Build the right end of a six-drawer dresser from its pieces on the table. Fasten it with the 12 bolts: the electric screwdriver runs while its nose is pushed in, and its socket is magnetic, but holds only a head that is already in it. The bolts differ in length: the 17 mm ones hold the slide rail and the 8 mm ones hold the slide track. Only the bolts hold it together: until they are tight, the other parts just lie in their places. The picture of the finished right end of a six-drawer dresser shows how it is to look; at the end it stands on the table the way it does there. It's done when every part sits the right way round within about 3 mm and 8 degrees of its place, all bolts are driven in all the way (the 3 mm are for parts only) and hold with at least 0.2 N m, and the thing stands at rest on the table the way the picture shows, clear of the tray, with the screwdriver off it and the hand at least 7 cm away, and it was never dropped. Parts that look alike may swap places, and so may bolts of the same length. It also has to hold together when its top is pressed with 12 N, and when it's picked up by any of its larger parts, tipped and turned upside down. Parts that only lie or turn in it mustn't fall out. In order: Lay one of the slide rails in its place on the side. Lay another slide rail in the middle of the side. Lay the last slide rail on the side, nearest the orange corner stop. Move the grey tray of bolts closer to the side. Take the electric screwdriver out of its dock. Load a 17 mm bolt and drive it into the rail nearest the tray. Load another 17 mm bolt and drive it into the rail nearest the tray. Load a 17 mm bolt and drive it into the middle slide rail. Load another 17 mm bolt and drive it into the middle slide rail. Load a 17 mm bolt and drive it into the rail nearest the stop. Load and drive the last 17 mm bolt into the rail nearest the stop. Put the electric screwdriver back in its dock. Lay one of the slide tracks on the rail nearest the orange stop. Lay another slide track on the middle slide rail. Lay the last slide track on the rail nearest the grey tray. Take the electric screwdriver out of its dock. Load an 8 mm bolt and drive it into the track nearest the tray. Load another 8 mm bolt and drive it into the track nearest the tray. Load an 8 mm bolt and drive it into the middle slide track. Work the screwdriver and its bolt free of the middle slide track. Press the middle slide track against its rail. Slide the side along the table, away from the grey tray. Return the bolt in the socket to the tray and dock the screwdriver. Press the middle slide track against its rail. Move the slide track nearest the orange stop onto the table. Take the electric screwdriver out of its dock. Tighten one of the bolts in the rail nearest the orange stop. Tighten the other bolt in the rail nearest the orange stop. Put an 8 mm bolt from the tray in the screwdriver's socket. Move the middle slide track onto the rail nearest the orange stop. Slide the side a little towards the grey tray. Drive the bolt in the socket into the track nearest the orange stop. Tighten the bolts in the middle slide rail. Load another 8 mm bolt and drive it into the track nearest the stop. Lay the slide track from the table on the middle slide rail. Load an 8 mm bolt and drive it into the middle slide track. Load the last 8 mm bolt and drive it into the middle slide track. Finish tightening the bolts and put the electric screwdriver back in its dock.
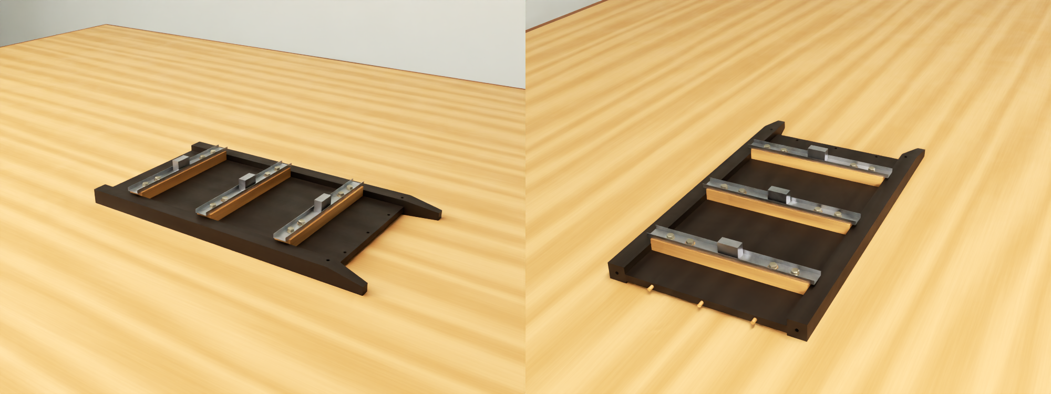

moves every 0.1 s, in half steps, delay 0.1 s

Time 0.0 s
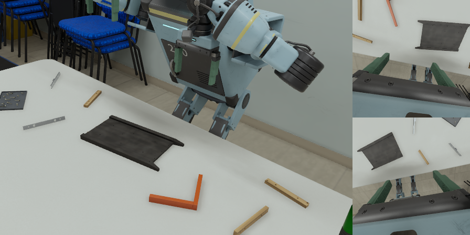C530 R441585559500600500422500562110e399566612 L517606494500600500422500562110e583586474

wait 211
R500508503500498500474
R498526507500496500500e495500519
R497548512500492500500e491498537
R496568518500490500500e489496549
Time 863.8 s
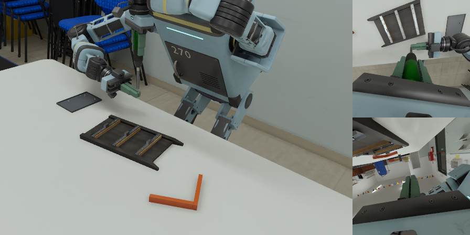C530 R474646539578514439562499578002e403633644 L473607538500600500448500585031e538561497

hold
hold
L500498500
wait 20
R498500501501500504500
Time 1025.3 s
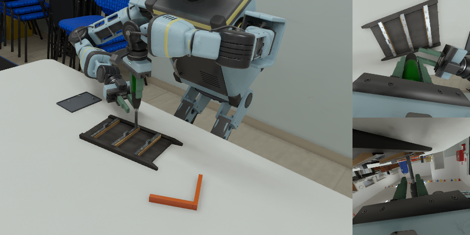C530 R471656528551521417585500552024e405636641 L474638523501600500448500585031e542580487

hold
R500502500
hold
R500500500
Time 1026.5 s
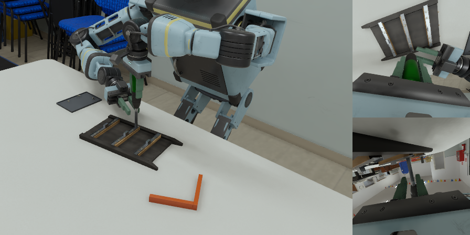C530 R472656527551521417585500552024e407637640 L474638523500600500448500585031e542580487

hold
hold
hold
hold
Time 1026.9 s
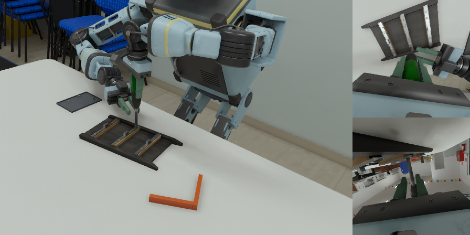C530 R472656527551521417585500552024e406637640 L474638523500600500448500585031e542580487

hold
hold
hold
hold
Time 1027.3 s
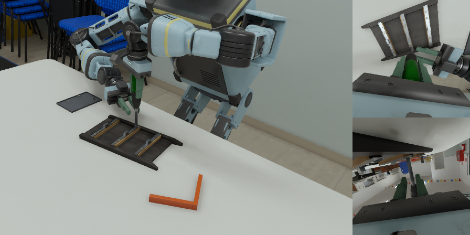C530 R472656527551521417585500552024e406637640 L474638523500600500448500585031e542580487

hold
hold
hold
hold
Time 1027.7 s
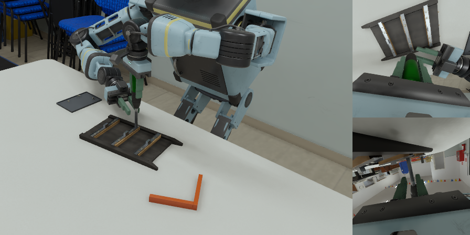C530 R472656527551521417585500552024e406637640 L474638523501600500448500585031e542580487

hold
hold
hold
hold
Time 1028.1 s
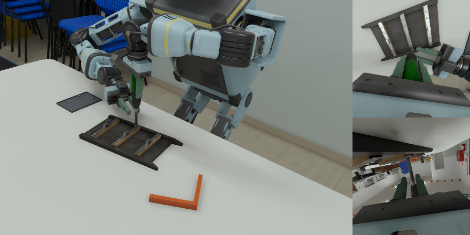C530 R472656527551521417585500552024e406637640 L474638523501600500448500585031e542580487

hold
hold
hold
hold
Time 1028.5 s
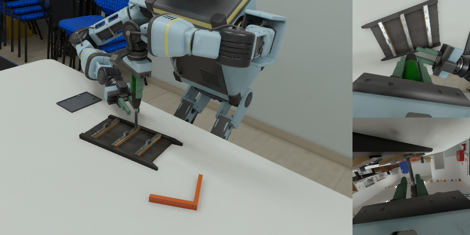C530 R472656527551521417585500552024e407637640 L474638523500600500448500585031e542580487

hold
hold
hold
hold
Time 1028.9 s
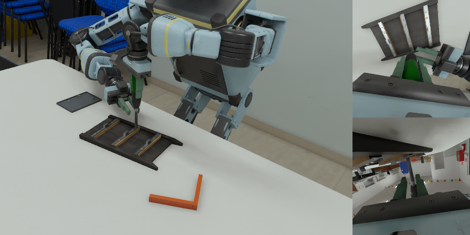C530 R472656527551521417585500552024e406637640 L474638523500600500448500585031e542580487

hold
hold
hold
hold
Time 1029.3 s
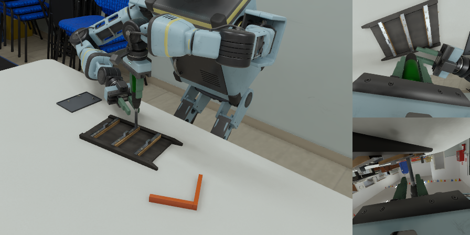C530 R472656527551521417585500552024e407637640 L474638523501600500448500585031e542580487

hold
hold
hold
hold
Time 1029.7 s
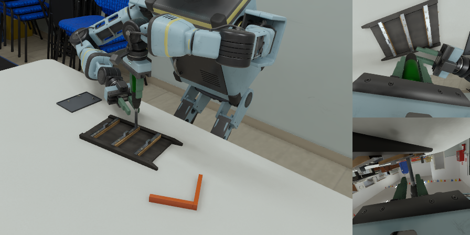C530 R472656527551521417585500552024e407637640 L474638523500600500448500585031e542580487

hold
hold
hold
hold
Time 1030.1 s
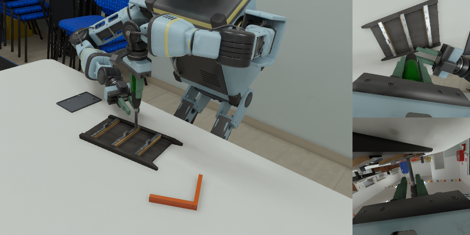C530 R472656527551521417585500552024e406637640 L474638523500600500448500585031e542580487

hold
hold
hold
hold
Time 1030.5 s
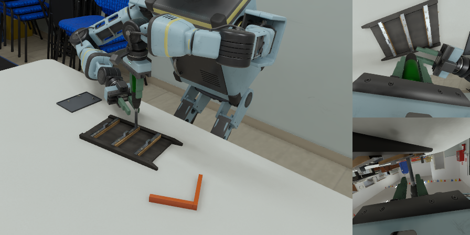C530 R472656527551521417585500552024e406637640 L474638523501600500448500585031e542580487

hold
R502500499
R507506492
R512510486
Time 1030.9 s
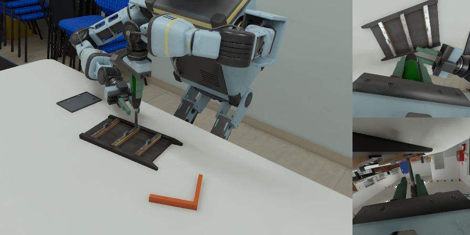C530 R472656526551521417585500552024e407637639 L474638523500600500448500585031e542580487

R512506483
R509502483501500502493
R507500487
R507500489500500500500
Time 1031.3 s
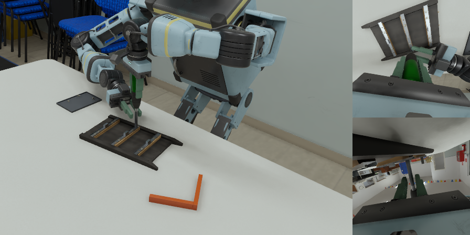C530 R474658523551521417585500552017e408639636 L474638523501600500448500585031e542580487

R505500493
hold
hold
hold
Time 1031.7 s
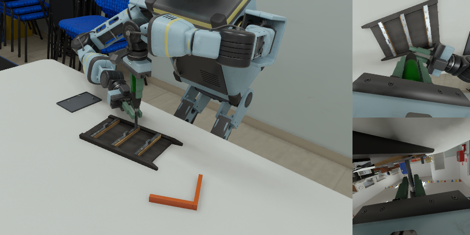C530 R475658522551521417585500552017e409640634 L474638523500600500448500585031e542580487

hold
hold
hold
hold
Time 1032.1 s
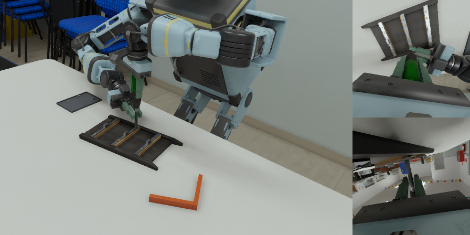C530 R475658522551521417585500552017e409640634 L474638523500600500448500585031e542580487

hold
hold
hold
hold
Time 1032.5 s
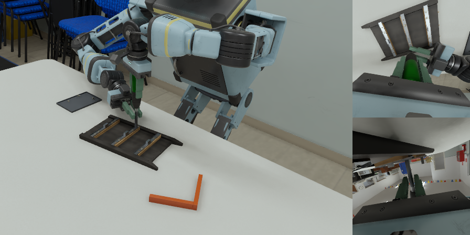C530 R475658522551521417585500552017e409640634 L474638523500600500448500585031e542580487

hold
hold
hold
hold
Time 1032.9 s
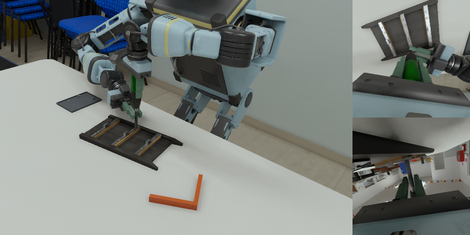C530 R475658522551521417585500552017e409640634 L474638523500600500448500585031e542580487

hold
hold
hold
hold
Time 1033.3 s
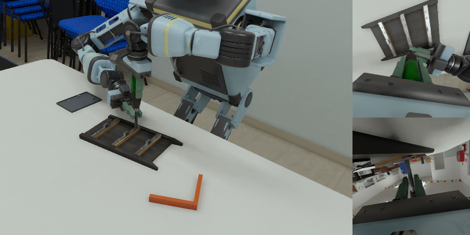C530 R475658522551521417585500552017e409640634 L474638523501600500448500586031e542580487

hold
hold
hold
hold
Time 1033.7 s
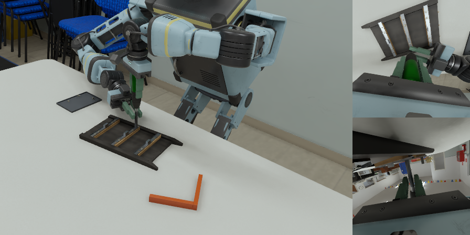C530 R475658522551521417585500552017e409640634 L474638523500600500448500585031e542580487

hold
hold
hold
hold
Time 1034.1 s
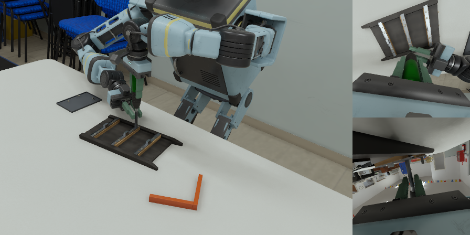C530 R475658522551521417585500552017e409640634 L474638523501600500448500585031e542580487

hold
hold
hold
hold
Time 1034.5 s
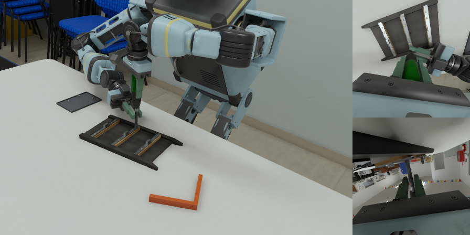C530 R475658522551521417585500552017e409640634 L474638523500600500448500585031e542580487

hold
hold
hold
hold
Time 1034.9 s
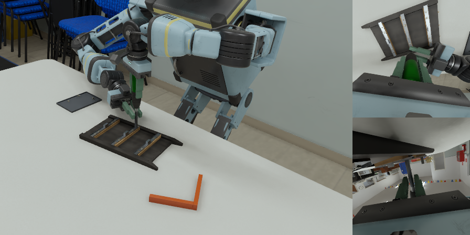C530 R475658522551521417585500552017e409640634 L474638523501600500448500585031e542580487

hold
hold
hold
R500500500500500500483
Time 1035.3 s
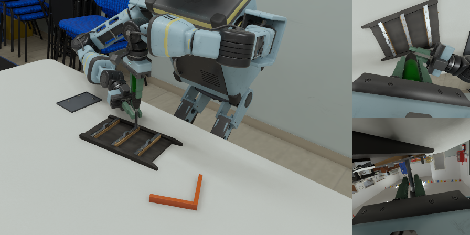C530 R475658522551521417585500552017e409640634 L474638523501600500448500585031e542580487

hold
hold
hold
hold
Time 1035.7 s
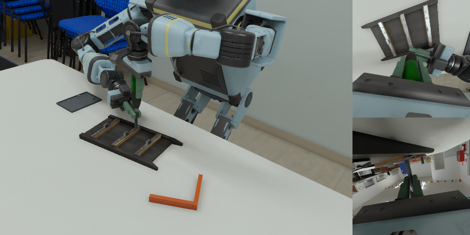C530 R475658522551521417585499552010e409640634 L474638523500600500448500585031e542580487

hold
hold
R504500499498492501500
R506500501498482501500
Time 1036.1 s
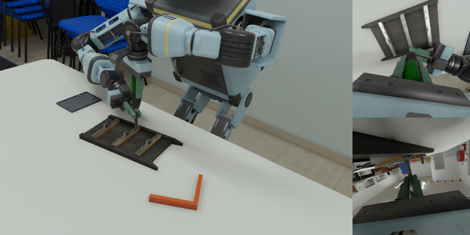C530 R475658522552521417585499553010e409640634 L474638523500600500448500585031e542580487

R504500499498478501500
R504500499498476501500
R504500499500474503500
R503502500501470504500
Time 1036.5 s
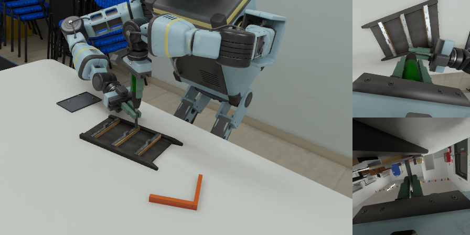C530 R475658522565520426575498566009e401621624 L474638523500600500448500585031e542580487

R503502500500466503500
R503500500498466504500
R503500500498466504500
R503500500498464504500
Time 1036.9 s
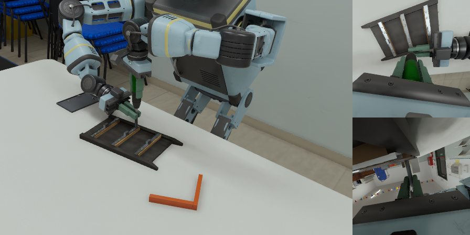C530 R476658522581520444557499582010e402600608 L474638523500600501448500585031e542580487

R504500499500464503500
R504500499500464503500
R504500499497464502500
R503500500497464502500
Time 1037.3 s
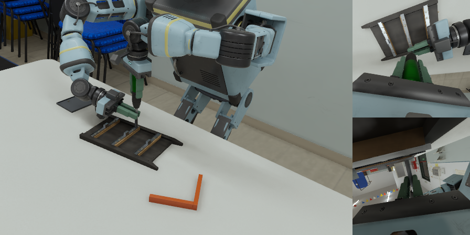C530 R476658523593521468533499594009e409593595 L474638523500600500448500585031e542580487

R503500500497464502500
R504500502498464501500
R504500502498464501500
R503498500497464500500
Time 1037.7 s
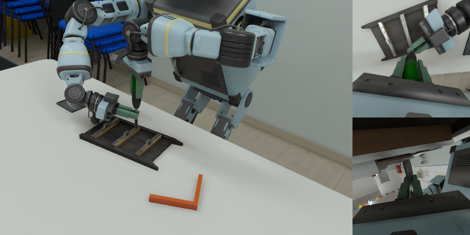C530 R476658523598521494506499600009e417594585 L474638523500600500448500585031e542580487

R503498500497464500500
R503500500497468500500
R503500500497480500500
hold
